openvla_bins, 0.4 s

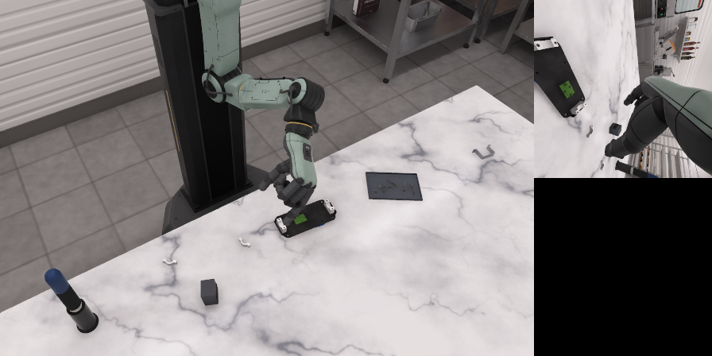R 23 56 1086, -62 72 32, 50 67 -55, 65, tips 20 -1 149, 20 114 151, 8 53 89, -13 48 80. Camera 996, 0 -65 -76

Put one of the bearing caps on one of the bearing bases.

108 142 129 156 139 89 96 128 139 121 128 119 126 128 128 128 128 128 128
